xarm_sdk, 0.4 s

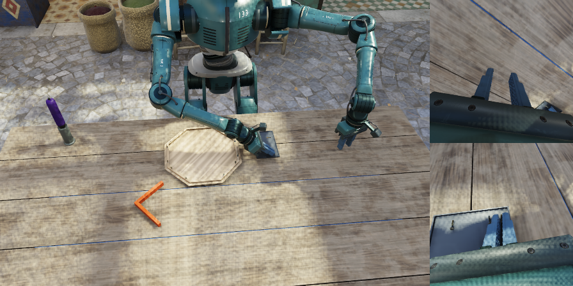R 427 161 20, 8 77 -64, 99 2 14, 6. L 494 421 113, 0 0 -100, 34 -94 0, 30. Base. Camera 1289 -153 1064, -66 6 -75, 9 100 0
right.set_servo_cartesian([426.9, 160.8, 19.8, 167.2, -49.3, 101.0])
right.set_gripper_position(48)
left.set_servo_cartesian([493.8, 420.6, 112.9, 180.0, 0.1, 20.0])
left.set_gripper_position(231)
base.move(0.0, 0.0, 0.0)

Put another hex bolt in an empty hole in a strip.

right.set_servo_cartesian([427.0, 160.6, 26.8, 167.1, -49.3, 101.0])
right.set_gripper_position(0)
left.set_servo_cartesian([493.9, 420.6, 112.7, 180.0, 0.1, 20.0])
base.move(0.0, 0.2, 0.0)
